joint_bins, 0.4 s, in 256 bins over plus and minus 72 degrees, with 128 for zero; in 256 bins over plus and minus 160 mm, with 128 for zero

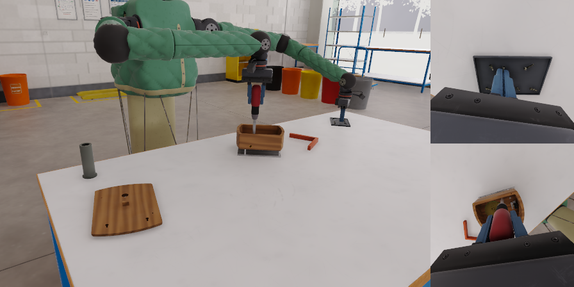R joints 87 22 -90 105 -93 90 -53, 687 88 221, 0 0 -100, -69 -73 0, 35. L joints 9 85 -29 88 85 -70 -152, 587 815 15, 0 0 -100, 46 -89 0, 2. Torso joints 671. Camera 1578 -705 477, -78 53 -34, 56 83 1

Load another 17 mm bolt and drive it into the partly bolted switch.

128 128 128 128 128 128 128 2 128 130 128 129 129 128 129 1 128
